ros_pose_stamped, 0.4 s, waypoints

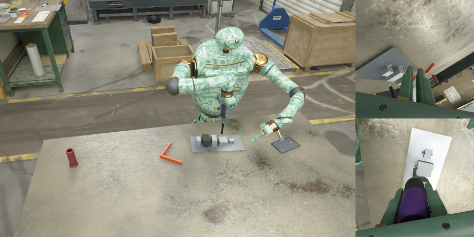R 412 -84 204, 1 0 -100, 96 29 1, 37. L 549 46 94, 2 -79 -62, 66 -46 60, 7. Base. Camera 1588 -602 1090, -79 17 -59, 20 98 1
right_pose: {position: {x: 0.4119, y: -0.0843, z: 0.2037}, orientation: {x: 0.596, y: 0.803, z: 0.003, w: 0.002}}
right_gripper: {position: 0.0368}
left_pose: {position: {x: 0.5488, y: 0.0461, z: 0.0937}, orientation: {x: 0.841, y: 0.318, z: -0.146, w: 0.412}}
left_gripper: {position: 0.0071}
base: {forward: 0.0000, left: 0.0000, turn_left: 0.000}

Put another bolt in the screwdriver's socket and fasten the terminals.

right_pose: {position: {x: 0.4090, y: -0.0845, z: 0.1799}, orientation: {x: 0.596, y: 0.803, z: 0.002, w: 0.000}}
right_gripper: {position: 0.0204}
left_pose: {position: {x: 0.5467, y: 0.1165, z: 0.0846}, orientation: {x: 0.937, y: 0.126, z: -0.041, w: 0.322}}
left_gripper: {position: 0.0085}
base: {forward: 0.0000, left: 0.0001, turn_left: 0.000}
